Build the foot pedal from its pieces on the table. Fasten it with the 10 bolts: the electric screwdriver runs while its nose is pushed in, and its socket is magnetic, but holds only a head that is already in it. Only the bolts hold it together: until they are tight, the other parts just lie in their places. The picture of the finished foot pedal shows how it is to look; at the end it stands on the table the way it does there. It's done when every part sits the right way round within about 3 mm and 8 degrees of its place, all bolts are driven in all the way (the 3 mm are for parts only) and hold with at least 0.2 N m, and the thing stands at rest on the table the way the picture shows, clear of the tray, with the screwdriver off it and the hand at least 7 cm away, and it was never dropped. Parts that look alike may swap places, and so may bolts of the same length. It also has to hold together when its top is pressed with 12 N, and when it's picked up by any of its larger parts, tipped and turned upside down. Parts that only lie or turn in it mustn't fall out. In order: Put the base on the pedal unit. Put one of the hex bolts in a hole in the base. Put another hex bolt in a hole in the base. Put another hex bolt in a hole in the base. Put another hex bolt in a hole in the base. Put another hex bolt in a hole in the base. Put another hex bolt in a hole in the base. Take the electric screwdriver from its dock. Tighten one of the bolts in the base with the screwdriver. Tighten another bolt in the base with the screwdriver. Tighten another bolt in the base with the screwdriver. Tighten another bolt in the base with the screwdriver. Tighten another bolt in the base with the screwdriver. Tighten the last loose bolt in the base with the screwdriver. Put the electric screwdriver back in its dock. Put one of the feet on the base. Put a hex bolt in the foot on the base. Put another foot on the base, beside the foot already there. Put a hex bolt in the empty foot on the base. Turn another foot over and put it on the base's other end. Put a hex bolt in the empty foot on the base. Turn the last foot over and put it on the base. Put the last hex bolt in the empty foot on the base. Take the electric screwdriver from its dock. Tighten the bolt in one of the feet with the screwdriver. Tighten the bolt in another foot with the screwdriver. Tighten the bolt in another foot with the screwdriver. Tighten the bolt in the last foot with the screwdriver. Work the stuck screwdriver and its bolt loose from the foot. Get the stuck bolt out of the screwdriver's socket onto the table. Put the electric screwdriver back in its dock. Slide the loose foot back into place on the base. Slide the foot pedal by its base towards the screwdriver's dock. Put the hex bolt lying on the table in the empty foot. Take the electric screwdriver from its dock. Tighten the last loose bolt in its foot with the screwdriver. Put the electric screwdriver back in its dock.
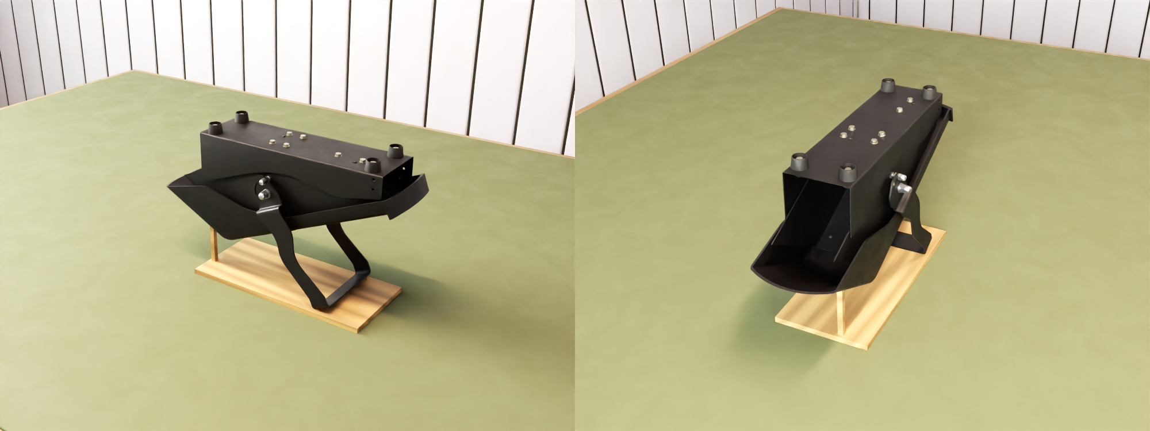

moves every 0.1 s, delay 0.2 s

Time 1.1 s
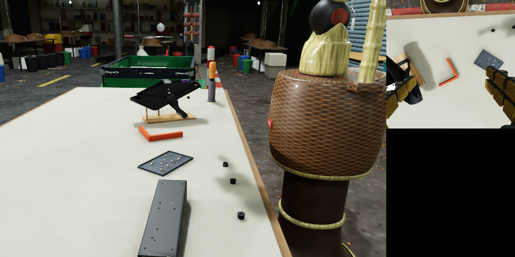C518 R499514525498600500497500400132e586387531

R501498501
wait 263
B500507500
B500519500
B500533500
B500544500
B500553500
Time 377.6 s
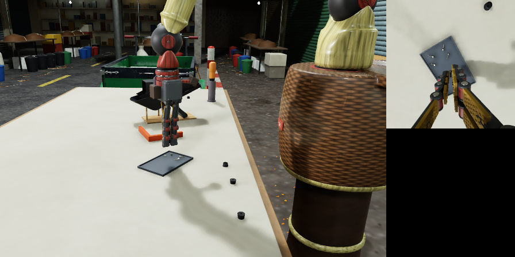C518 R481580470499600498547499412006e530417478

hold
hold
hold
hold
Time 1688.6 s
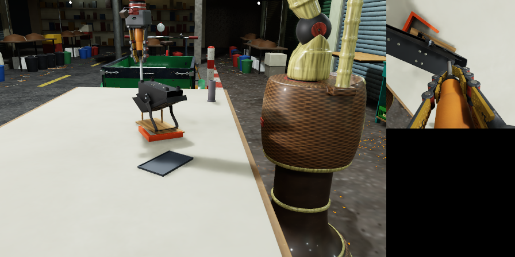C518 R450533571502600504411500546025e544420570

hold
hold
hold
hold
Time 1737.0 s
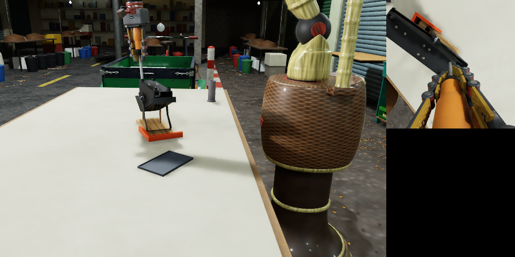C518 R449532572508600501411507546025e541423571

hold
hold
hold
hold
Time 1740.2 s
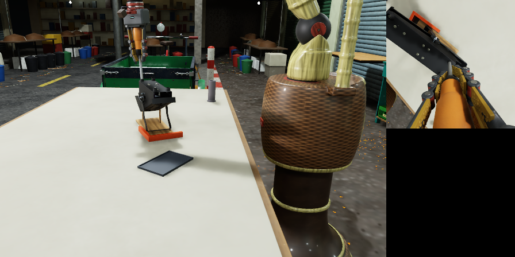C518 R449532572506600502411504546025e542422571

hold
hold
hold
hold
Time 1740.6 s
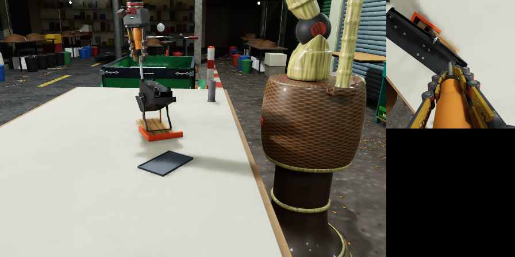C518 R449532572507600502411505546025e542422571

hold
hold
hold
hold
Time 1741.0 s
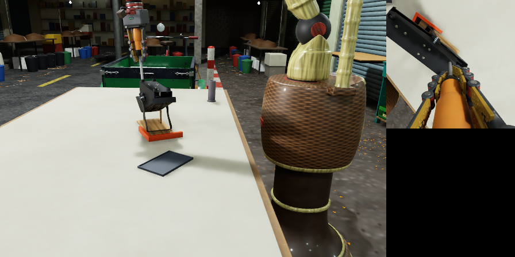C518 R449533572507600501412506546025e541422571

hold
hold
hold
hold
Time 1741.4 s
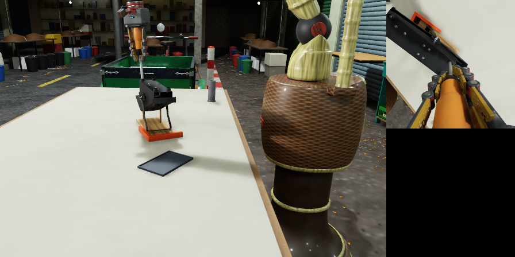C518 R449532572506600502411504546025e542422571

hold
hold
hold
hold
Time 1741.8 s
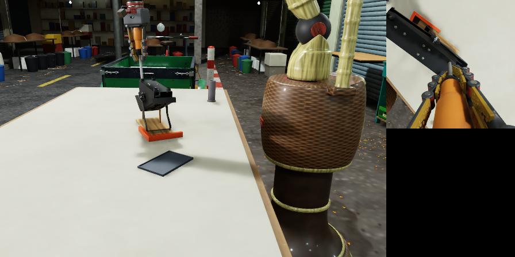C518 R449531572508600502411506546025e541422571

hold
hold
hold
hold
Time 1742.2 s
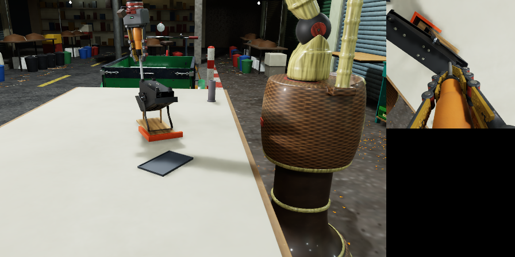C518 R449532572507600502411506546025e542422571

hold
hold
hold
hold
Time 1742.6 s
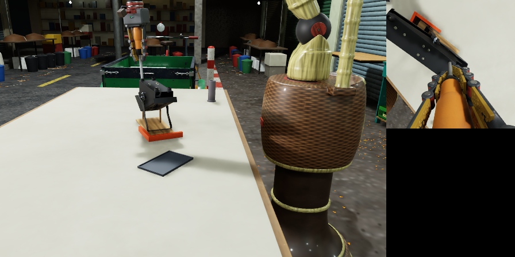C518 R449532572507600502411505546025e542422571

hold
hold
hold
hold
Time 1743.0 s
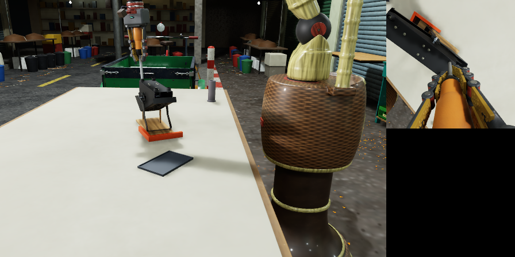C518 R449532572507600501411506546025e542422571

hold
hold
hold
hold
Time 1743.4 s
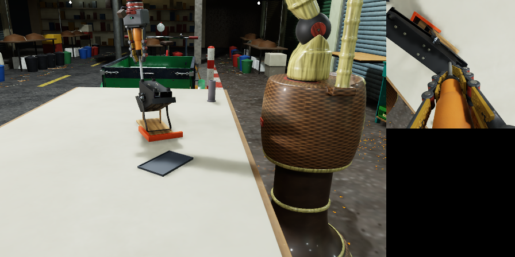C518 R449532572507600502411505546025e542422571

hold
hold
hold
hold
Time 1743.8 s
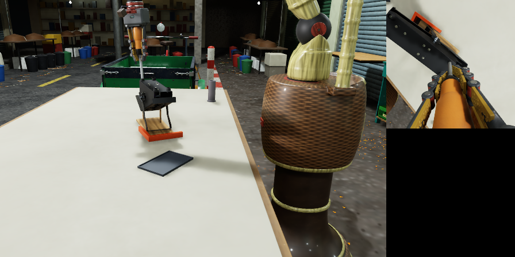C518 R449532572507600502411505546025e542422571

hold
hold
hold
hold
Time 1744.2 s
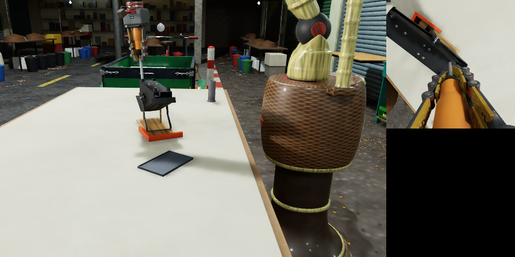C518 R449532572507600502411506546025e541422571

hold
hold
hold
hold
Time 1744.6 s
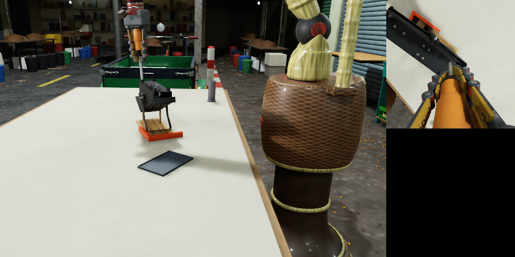C518 R449532572506600502411505546025e542422571

hold
hold
hold
hold
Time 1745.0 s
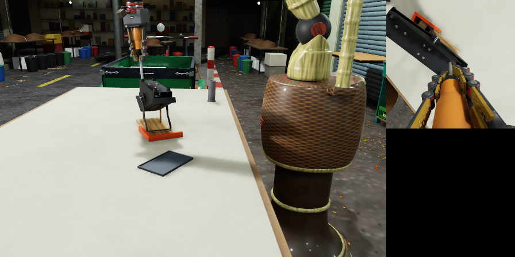C518 R449532572508600501411507546025e541423571

hold
hold
hold
hold
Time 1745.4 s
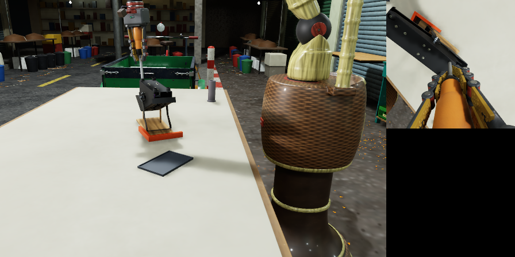C518 R449532572506600503411504546025e542422571

hold
hold
hold
hold
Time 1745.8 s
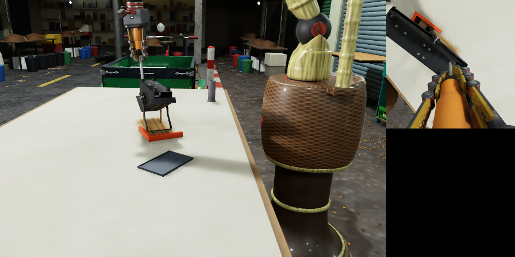C518 R449532572508600501411507546025e541423571

hold
hold
hold
hold
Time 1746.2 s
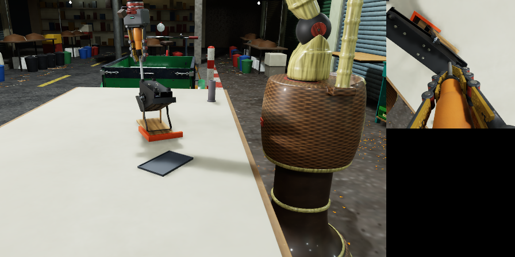C518 R449532572507600502411505546025e542422571

hold
hold
hold
hold
